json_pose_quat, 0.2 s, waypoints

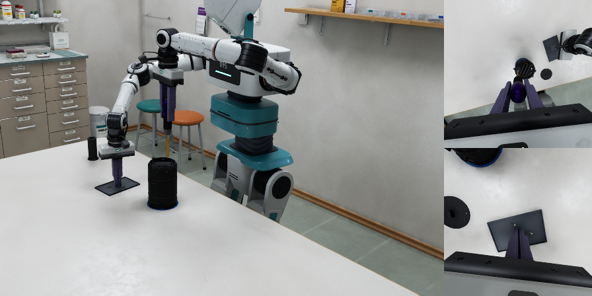R 525 -156 15, 0 -3 -100, 99 -15 0, 2. L 439 94 346, 1 0 -100, 0 -100 0, 35. Base. Camera 1179 1447 805, -55 -76 -35, -82 57 4
{"right": {"position": [0.525, -0.156, 0.015], "rotation": [0.011, 0.757, 0.653, -0.011], "gripper": 0.002}, "left": {"position": [0.439, 0.094, 0.346], "rotation": [0.002, 1.000, -0.001, 0.003], "gripper": 0.035}, "base": [0.000, 0.000, 0.000]}

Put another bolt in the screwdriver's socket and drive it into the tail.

{"right": {"position": [0.525, -0.156, 0.014], "rotation": [0.011, 0.757, 0.653, -0.012], "gripper": 0.000}, "left": {"position": [0.439, 0.094, 0.347], "rotation": [0.003, 1.000, -0.002, 0.002], "gripper": 0.000}}
